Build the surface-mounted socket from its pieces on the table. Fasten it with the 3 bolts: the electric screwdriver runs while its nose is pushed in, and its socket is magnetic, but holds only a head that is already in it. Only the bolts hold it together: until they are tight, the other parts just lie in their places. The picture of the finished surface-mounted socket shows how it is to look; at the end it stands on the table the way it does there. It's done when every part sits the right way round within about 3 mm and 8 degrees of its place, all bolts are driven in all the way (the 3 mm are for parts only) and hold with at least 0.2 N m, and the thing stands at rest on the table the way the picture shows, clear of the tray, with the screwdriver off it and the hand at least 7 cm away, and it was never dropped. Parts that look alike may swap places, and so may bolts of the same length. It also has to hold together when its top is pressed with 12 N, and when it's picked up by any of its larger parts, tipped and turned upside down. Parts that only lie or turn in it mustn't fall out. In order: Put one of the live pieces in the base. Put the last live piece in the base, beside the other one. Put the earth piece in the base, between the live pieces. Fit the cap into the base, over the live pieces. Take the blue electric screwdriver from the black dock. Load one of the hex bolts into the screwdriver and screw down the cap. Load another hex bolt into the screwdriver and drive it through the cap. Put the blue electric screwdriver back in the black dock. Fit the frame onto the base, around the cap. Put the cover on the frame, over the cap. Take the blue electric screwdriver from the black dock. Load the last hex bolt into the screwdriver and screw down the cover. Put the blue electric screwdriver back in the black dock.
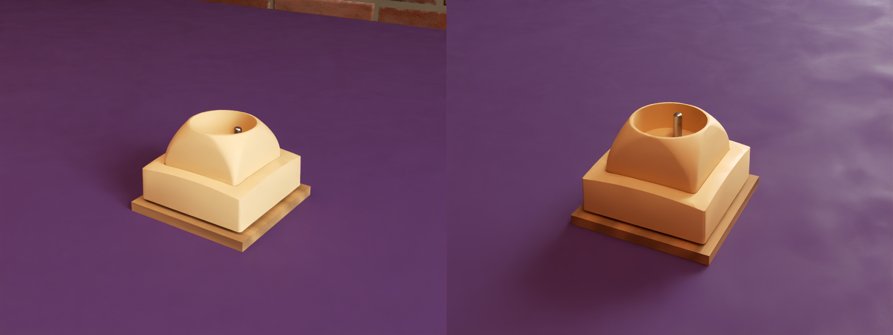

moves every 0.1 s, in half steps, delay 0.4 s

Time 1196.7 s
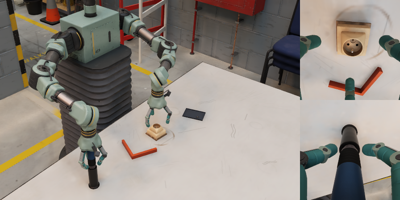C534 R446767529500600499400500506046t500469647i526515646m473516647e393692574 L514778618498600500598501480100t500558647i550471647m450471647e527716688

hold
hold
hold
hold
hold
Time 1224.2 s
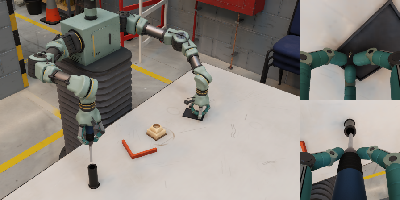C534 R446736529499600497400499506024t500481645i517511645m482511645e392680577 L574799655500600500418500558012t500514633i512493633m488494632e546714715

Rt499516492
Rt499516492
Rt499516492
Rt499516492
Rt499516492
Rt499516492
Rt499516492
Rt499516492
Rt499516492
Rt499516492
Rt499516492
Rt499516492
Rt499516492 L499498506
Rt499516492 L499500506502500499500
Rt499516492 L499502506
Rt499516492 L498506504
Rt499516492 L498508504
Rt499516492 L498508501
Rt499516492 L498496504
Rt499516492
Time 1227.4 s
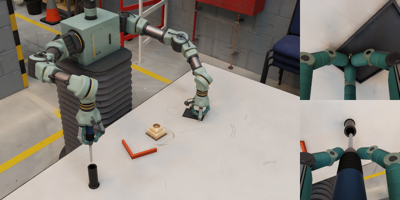C534 R446736529499600497400499506024t500481645i517511645m482511645e392680577 L574800655500600501418500557004t500510633i509495633m491495633e545715715

Rt499516492 L497508502i494504496m505502496
Rt499516492 Lm504502496
Rt499516492 L498506504
Rt499516492
Rt499516492 L498504504
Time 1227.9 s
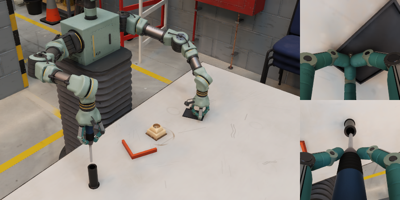C534 R446736529499600497400499506024t500481645i517511645m482511645e392680577 L574801655500600500418500557000t500509633i507496632m494497633e545716715

Rt499516492 Li495503497
Rt499516492
Rt499516492
Rt499516492
Rt499516492
Rt499516492
Rt499516492 L498500504
Rt499516492 L498494504
Rt499516492 L498484504
Rt499516492 L498474504
Rt499516492 L498470504i495504496
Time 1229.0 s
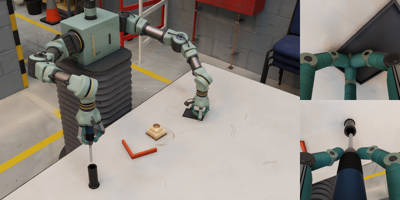C534 R446736529499600497400499506024t500481645i517511645m482511645e393680577 L574801655500600500418500557000t500508632i506496632m493497632e545716715

Rt499516492 L498476507
Rt499516492 L499484506
Rt499516492
Rt499516492
Rt499516492 L497498502
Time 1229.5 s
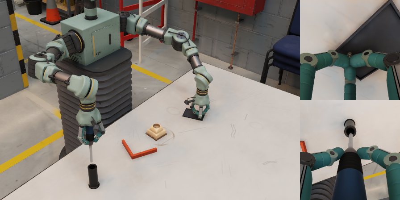C534 R446736529499600497400499506024t500481645i517511645m482511645e392680577 L574798655500600500418500557000t500508633i506496633m493497632e546713715

Rt499516492
Rt499516492
Rt499516492
Rt499516492
Rt499516492
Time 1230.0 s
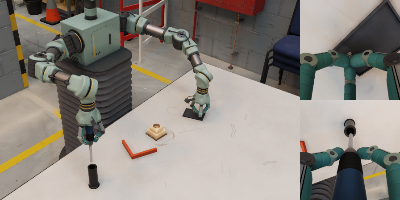C534 R446736529499600497400499506024t500481645i517511645m482511645e392680577 L574796655500600501418500557000t500508633i506496633m493497632e546712716

Rt499516492
Rt499516492
Rt499516492
Rt499516492
Rt499516492
Rt499516492
Rt499516492
Rt499516492 Li496505496
Rt499516492
Rt499516492
Rt499516492
Rt499516492
Rt499516492
Rt499516492
Rt499516492
Rt499516492
Rt499516492
Rt499516492
Rt499516492
Rt499516492
Rt499516492
Rt499516492
Rt499516492
Rt499516492
Rt499516492
Rt499516492
Rt499516492
Rt499516492
Rt499516492
Rt499516492
Rt499516492
Rt499516492
Rt499516492
Rt499516492
Rt499516492
Rt499516492
Rt499516492
Rt499516492
Rt499516492
Rt499516492
Rt499516492
Rt499516492
Rt499516492i475488485
Rt499516492
Rt499516492
Rt499516492m530485479
Rt499516492
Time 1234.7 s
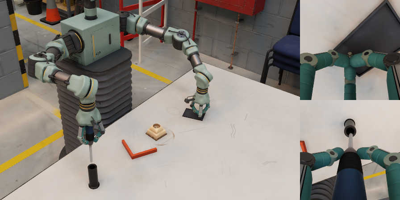C534 R446736529499600497400499506024t500481645i517511645m482511645e392680577 L574796655500600501418500557000t500508633i506496633m493497632e546712716

Rt499516492
Rt499516492
Rt499516492i474489485 Li496506496
Rt499516492
Rt499516492m529485480
Rt499516492
Rt499516492
Rt499516492
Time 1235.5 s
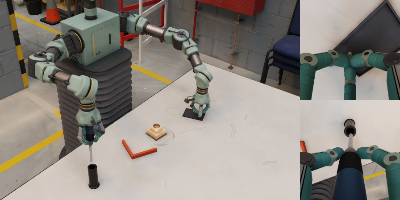C534 R446736529499600497400499506024t500481645i517510645m482511645e392680577 L574796655500600501418500557000t500508633i506496633m493497632e546712716

Rt499516492
Rt499516492
Rt499516492
Rt499516492
Rt499516492
Rt499516492
Rt499516492
Rt499516492
Rt499516492
Rt499516492
Rt499516492
Rt499516492
Rt499516492
Rt499516492
Rt499516492i474490485
Rt499516492
Rt499516492
Rt499516492
Rt499516492
Rt499516492
Rt499516492
Rt499516492
Rt499516492
Rt499516492
Rt499516492
Rt499516492
Rt499516492
Rt499516492
Rt499516492
Rt499516492
Rt499516492
Rt499516492
Rt499516492
Rt499516492
Rt499516492
Rt499516492
Rt499516492
Rt499516492
Rt499516492
Rt499516492
Rt499516492
Rt499516492
Rt499516492
Rt499516492
Rt499516492
Rt499516492
Rt499516492
Rt499516492
Rt499516492
Rt499516492
Rt499516492
Rt499516492
Rt499516492
Rt499516492
Rt499516492
Rt499516492m528485481
Rt499516492
Rt499516492
Rt499516492
Rt499516492
Rt499516492
Rt499516492
Rt499516492
Rt499516492
Rt499516492
Rt499516492
Rt499516492
Rt499516492
Rt499516492
Rt499516492
Rt499516492
Rt499516492
Rt499516492
Rt499516492
Rt499516492
Rt499516492
Rt499516492
Rt499516492
Rt499516492
Rt499516492
Rt499516492
Rt499516492
Rt499516492
Rt499516492
Rt499516492
Rt499516492
Rt499516492
Rt499516492
Rt499516492
Rt499516492
Rt499516492
Rt499516492
Rt499516492
Rt499516492
Rt499516492
Rt499516492
Rt499516492
Rt499516492
Rt499516492
Rt499516492
Rt499516492
Rt499516492
Rt499516492
Rt499516492
Rt499516492
Rt499516492
Rt499516492
Rt499516492
Rt499516492
Rt499516492
Rt499516492m529486481
Rt499516492
Rt499516492
Rt499516492
Rt499516492
Rt499516492
Rt499516492
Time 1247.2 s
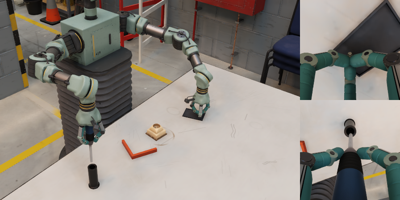C534 R446736529499600497400499506024t500481645i517511645m482511645e392680577 L574796655500600501418500557000t500508633i506496633m493497632e546712716

R504494512t499516492 L498490504498498501500
R511492524502500499500t499516492 L497480502498496501500
R526490546505500496500t499516492 L490468503495484504500
R540486570508500494500t499516492 L481460502492470509500
R552486592511500494500t499516492 L468462502487452515500
R561484607512500493500t499516492 L458468502482436522500
R567486615514500492500t499516492 L450478501481424528500
R568484617514500492500t499516492m529485480 L447484501482418535500
R568484617514502492500t499516492 L446484499484418538500
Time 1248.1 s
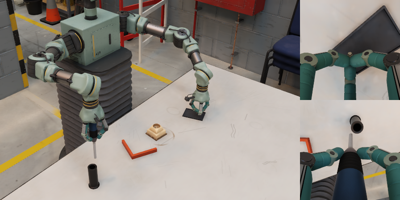C534 R450736535501600500400501506024t500481645i517511645m482511645e392680577 L572792655498600498413499550000t500508633i506496633m493497632e548710718

R568486617514502492500t499516492 L447486501486418541500e508526552
R570488618515500490500t499516492 L447484501490420546500
R570486618514500489500t499516492 L447486501493422549500
R570486618514500489500t499516492 L447486501495424552500
R568486617514500492500t499516492 L446486499498426555500
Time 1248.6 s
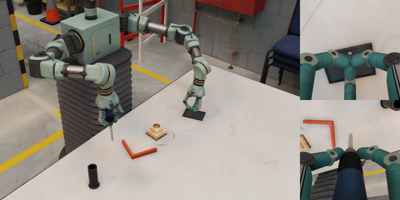C534 R465733560507599509400506506024t500481645i517511645m482511645e394680577 L562787654483596480402482498000t500508633i506496633m493497632e551712731

R567486618514500492500t499516492 L446486499500428558500
R567486618514500492500t499516492 L446486499503430562500
R568486619514502492500t499516492 L446486499505434565500
R570486618515502490500t499516492 L444486500507436568500
R568486617515500490500t499516492 L444488500511440570500
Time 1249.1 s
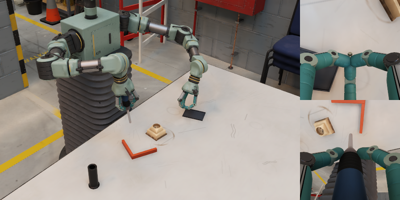C534 R481731585514597519401512507024t500481645i517511645m483511645e403682577 L550784653467586460432449447000t500508633i506496633m493497632e552719743

R567486615515500490500t499516492 L446488499513444571500
R564488610513500490500t499516492 L448488498513450571500
R560492606511500491500t499516492 L450488498513456569500
R550504590509500493500t499516492 L459490499512464557500
R541518572508500494500t499516492i475489485 L468492497509474544500
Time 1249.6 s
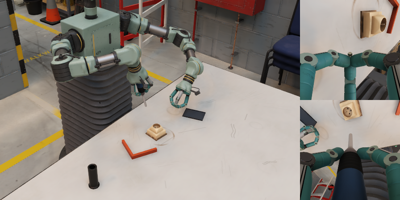C534 R497729612520593530402517510024t500481645i517511645m483511645e417684578 L538781651454568443496434425000t500508633i506496633m493497632e550728753

R528530552t499516492 L479494499505484526500
R519536534t499516492
R509534521t499516492
R505526513t499516492
R502514509t499516492
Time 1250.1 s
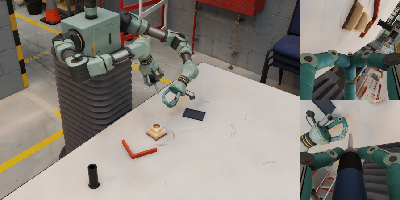C534 R510729634525590537403522511024t500481645i517511645m483511645e432688583 L528779651446550432548453426000t500508633i506496633m493497632e547736759

Rt499516492
Rt499516492
Rt499516491
Rt499516491
Rt499516491
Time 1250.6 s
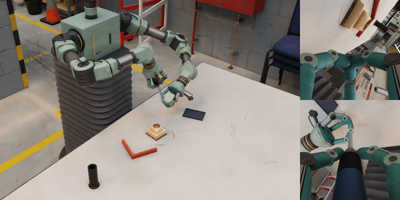C534 R514737639525589538403523511024t500481645i517511645m483511645e437693584 L527779650445547431553456428000t500508633i506496633m493497632e546737759

Rt499516492i475488485
Rt499516492
Rt499516492
Rt499516492
Rt499516492
Rt499516492
Rt499516492
Rt499516492
Rt499516492
Rt499516492
Rt499516492i474488484
Rt499516492
Rt499516492
Rt499516492
Rt499516492
Rt499516492
Rt499516492
Rt499516492
Rt499516492
Rt499516492
Rt499516492
Rt499516492
Rt499516492m528484481
Rt499516492 L498498501499502498500
R498496497t499516492 L498498501493508491500
R499498496500502500500t499516492m528485481 L497496500482514481500
R499500493t499516492 L497496500466528460500
R500500490501502502500t499516492 L496496501454540442500
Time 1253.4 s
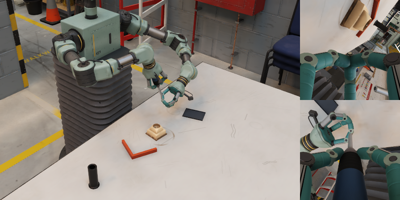C534 R514737639525589538403523511024t500481645i517511645m483511645e437693584 L527779650445548431553456428000t500508633i506496633m493497632e546737759

R502500486501502502500t499516492 L497496500441550424500
R502502483t499516492 L496498501435558417500
R502506486500502500500t499516492 L497498500429560413500
R503510490500502500500t499516492 L497498500428562411500
R504516499t499516492 L497498500427562410500
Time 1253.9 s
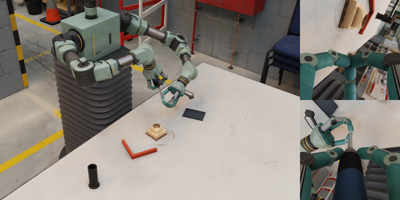C534 R514737638526589538403522512024t500481645i517511645m483511645e436693584 L527779650445547431531435431000t500508633i506496633m493497632e545738759

R504520505t499516492 L497496500428560411500e501508494
R504524512t499516492e512512506 L497498500433558415500
R504522512t499516492 L498498501440552423500
R503516510t499516492 L498496501453540440500
R501510507t499516492 L497496502467528457500
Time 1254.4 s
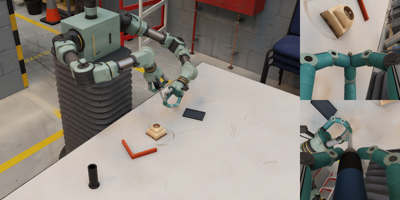C534 R515740635525589538403522514024t500481645i517511645m483511645e436695584 L527779650445547431455414477000t500508633i506496633m493497632e544742759

Rt499516492 L496498501481516476500
Rt499516492 L497498500
Rt499516492
R498496501t499516492
Rt499516492i475487484
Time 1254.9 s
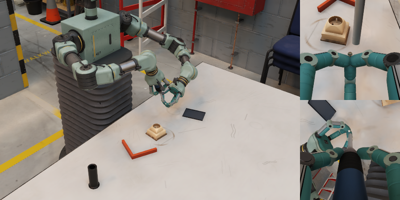C534 R517745637525589538403522514024t500481645i517511645m483511645e438697585 L527779650445547431419451531000t500508633i506496633m493497632e544743760

Rt499516492
Rt499516492
Rt499516492
Rt499516492
Rt499516492
Rt499516492
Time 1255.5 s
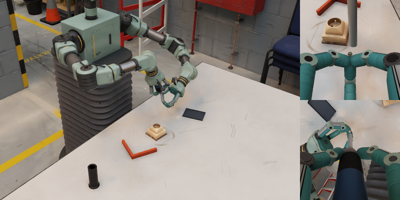C534 R517745637525589538403522514024t500481645i517511645m483511645e438697585 L527779650445547431418456535000t500508633i506496633m493497632e544743759

Rt499516492
Rt499516492
Rt499516492
Rt499516492
Rt499516492
Rt499516492
Rt499516492m528484481
Rt499516492
Rt499516492
Rt499516492
Rt499516492
Rt499516492i474488483
Rt499516492
Rt499516492m527485481
Rt499516492
Rt499516492
Rt499516492
Rt499516492
Rt499516492
Rt499516492
Rt499516492i474487483
Rt499516492
Rt499516492
Rt499516492
Rt499516492
Rt499516492
Rt499516492
Rt499516492
Rt499516492
Rt499516492
Rt499516492
Rt499516492
Rt499516492
Rt499516492
Rt499516492
Rt499516492
Rt499516492
Rt499516492
Rt499516492
Rt499516492
Rt499516492m527484482
Rt499516492
Rt499516492
Rt499517492
Rt499517492
Rt499517492
Rt499517492
Rt499517492
Rt499517492m527485482
Rt499517492
Rt499517492
Rt499517492
Rt499517492
Rt499517492 L497494502
Rt499517492 L494490505
Rt499517492 L494486505
Rt499517492 L491482502
Rt499517492 L493482501
Rt499517491 L494486499
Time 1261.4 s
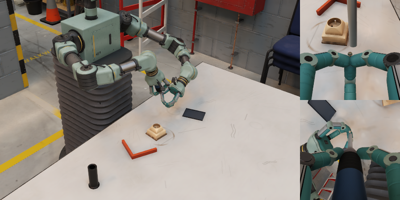C534 R517745637525589538403522514024t500480645i517510645m483510645e438697585 L526779650445547431418455535000t500508633i506496633m493497632e544743759

Rt499517491i474486483 L494490499
Rt499517491
Rt499517492
Rt499517492 L497496500
Rt499517492
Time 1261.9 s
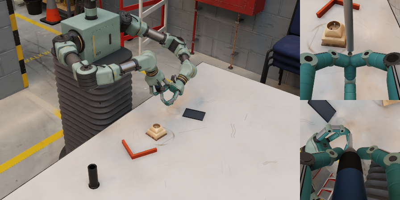C534 R517745637525589538403522514024t500480645i517510645m483510645e438697585 L526776651445548431418456535000t500508633i506496633m493497632e544742760

Rt499517491 L497496500
Rt499517491 L496496498
Rt499517491
Rt499517491
Rt499517492
Rt499517492 L496496498
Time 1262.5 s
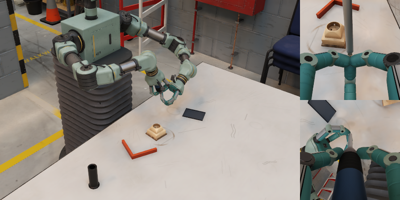C534 R517745637525589538403522514024t500480645i517510645m483510645e438697585 L525776650445548431418456535000t500508633i506496633m493497632e544742760

Rt499517492
Rt499517491
Rt499517491 L496498501
Rt499517491 L496498501
Rt499517491
Rt499517491 L497498500
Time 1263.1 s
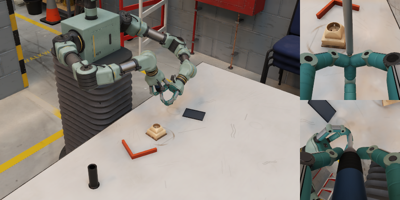C534 R517745637525589538403522514024t500480645i517510645m483511645e438697585 L525775650445547431418456535000t500508633i506496633m493497632e544742760

Rt499517492
Rt499517492 L496498498
Rt499517492
Rt499517491
Rt499517491 L497496500
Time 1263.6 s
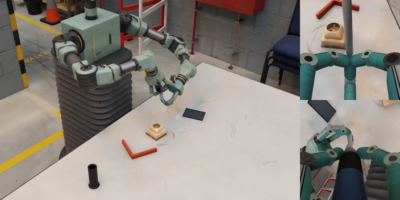C534 R517745637525589538403522514024t500480645i517510645m483511645e438697585 L525776650445547431418456535000t500508633i506496633m493497632e544742760

Rt499517491i474487483
Rt499517492 L496496498
Rt499517492
Rt499517492 L497496500
Rt499517491 L500494503
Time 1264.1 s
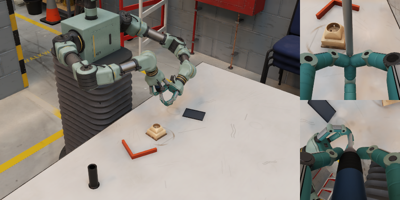C534 R517745637525589538403522514024t500480645i517510645m483511645e438697585 L525776649445547431418456535000t500508633i506496633m493497632e544742759

Rt499517491
Rt499517491 L500494503
Rt499517491
Rt499517491
Rt499517491
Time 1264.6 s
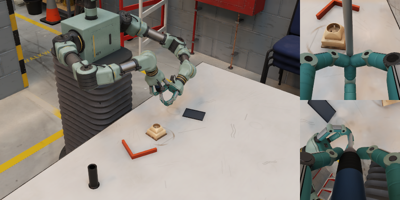C534 R517745637525589538403522514024t500480645i517510645m483510645e438697585 L525775649445548431418456535000t500508633i506496633m493497632e544742759

Rt499517491
Rt499517492m526485483
Rt499517492
Rt499517491
Rt499517491
Rt499517491
Rt499517491
Rt499517491
Rt499517491
Rt499517492
Rt499517492
Rt499517491
Rt499518491
Rt499518491
Rt499518491
Rt499517491
Rt499517491
Rt499518491
Rt499518491
Rt499517491
Rt499517491
Rt499517491
Rt499518491
Rt499518491
Rt499518491i475486483
Rt499517491
Rt499517491
Rt499518491
Rt499518491
Rt499518491
Rt499518491
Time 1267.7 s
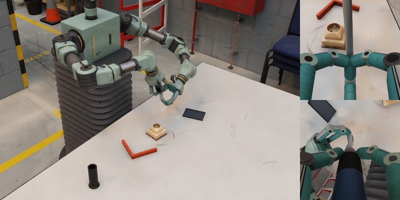C534 R517745637525589538403522514024t500480645i517510645m483510645e438697585 L525775650445547431418456535000t500508633i506496633m493497632e544742759

Rt499518491
Rt499518491
Rt499518491
Rt499518491
Rt499518491
Rt499518491
Rt499518491
Rt499518491
Rt499518491
Rt499518491
Rt499518491
Rt499518491
Rt499518491
Rt499518491
Rt499518491
Rt499518491
Rt499518491
Rt499518491
Rt499518491
Rt499518491m526484483
Rt499518491
Rt499518491
Rt499518491
Rt499518491
Rt499518491
Rt499518491
Rt499518491 Lt500497498i497504497m503501498
Rt499518491 Lt500499499i499501499m501501499
Rt499518491 Lt500501500i501500500m499500500
Rt499518491 Lt500502500i502499500m498499500
Rt499518491 Lt500503500i503498500m498498500
Rt499518491
Rt499518491
Rt499518491 Lm499499500
Rt499518491
Rt499518491 L497500502
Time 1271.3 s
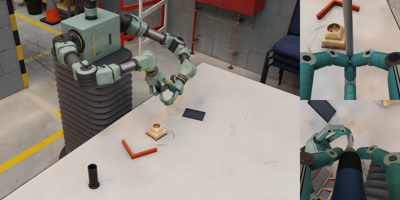C534 R517745637525589538403522514024t500480645i517510645m483510645e438697585 L525775650445547431418456535004t500510633i508495633m491495632e544742759

Rt499518491 L498502504
Rt499518491 L499508506
Rt499518491 L502514509
Rt499518491 L504522512
Rt499518491 L505526513
Rt499518491 L503518510
Rt499518491
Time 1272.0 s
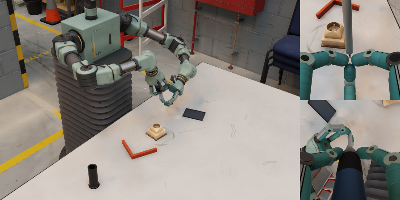C534 R517745637525589538403522514024t500480645i517510645m483510645e438697585 L525776650445547431418456535007t500511633i510494633m490494632e544742760

Rt499518491
Rt499518491
Rt499518491 L497498500
Rt499518491
Rt499518491
Rt499518491
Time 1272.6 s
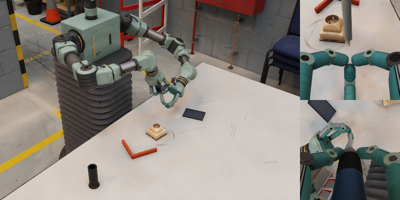C534 R517745637525589538403522514024t500480645i517510645m483510645e438697585 L526780652445547431418456535007t500511633i510494633m490494632e543744761

Rt499518491
Rt499518491
Rt499518491
Rt499518491
Rt499518491
Rt499518491
Rt499518491
Rt499518491
Rt499518491
Rt499518491
Rt499518491
Rt499518491
Rt499518491
Rt499518491
Rt499518491
Rt499518491
Rt499518491
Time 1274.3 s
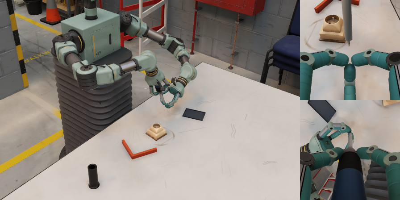C534 R517745637525589538403522514024t500480645i517510645m483510645e438697585 L526780652445547431418456535007t500511633i510494633m490494632e543744761

Rt499518491
Rt499518491
Rt499518491
Rt499518491
Rt499518491
Rt499518491m525485483
Rt499518491
Rt499518491
Rt499518491
Rt499518491
Rt499518491
Rt499518491
Rt499518490
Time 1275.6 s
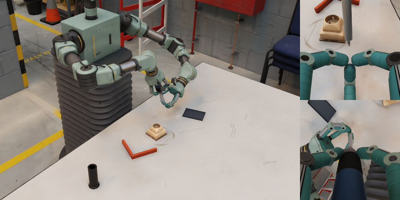C534 R517745637525589538403522514024t500480645i517510645m483510645e438697585 L526780652445547431418456535007t500511633i510494633m490494632e543744761

Rt499518490
Rt499518491
Rt499518491
Rt499518491
Rt499518491
Rt499518491
Rt499518491
Rt499518491
Rt499518491
Rt499518491
Rt499518491
Rt499518491
Rt499518491
Rt499518491
Rt499518491
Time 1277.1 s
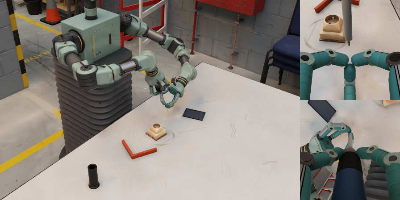C534 R517745637525589538403522514024t500480645i517510645m483510645e438697585 L526780652445547431418456535007t500511633i510494633m490494632e543744761

Rt499518491
Rt499518491
Rt499518491
Rt499518491
Rt499518491
Rt499518491
Rt499518491
Rt499518491
Rt499518491
Rt499518491
Rt499518491
Rt499518491
Rt499518491
Rt499518491
Rt499518491
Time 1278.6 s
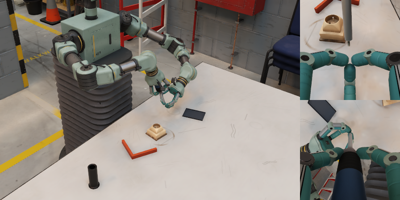C534 R517745637525589538403522514024t500480645i517510645m483510645e438697585 L526780652445547431418456535007t500511633i510494633m490494632e543744761

Rt499518491
Rt499518491
Rt499518491
Rt499518491
Rt499518491
Rt499518491
Rt499518491
Rt499518491
Rt499518491
R496498495498500501500t499518491
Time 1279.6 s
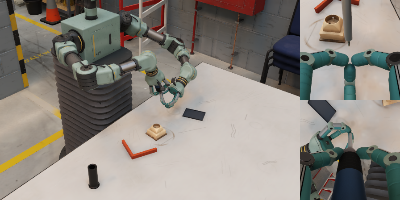C534 R517745637525589538403522514024t500480645i517510645m483510645e438697585 L526780652445547431418456535007t500511633i510494633m490494632e543744761

R493500485494500502500t499518491
R489504463487500505500t499518491
R484508441476500509500t499518491
R481514424469498512500t499518491
R479518415467498513500t499518491
R481524424470496513500t499518491
R484528441477498510500t499518491
R488528466484498505500t499518491m525484484
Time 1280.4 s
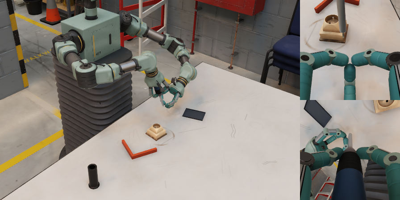C534 R516747632523592532403520512024t500480645i517510645m483510645e437695585 L526780652445547431418456535007t500511633i510494633m490494632e543744761

R493522485t499518491
R495514497t499518491
Rt499518491
Rt499518491
Rt499518491
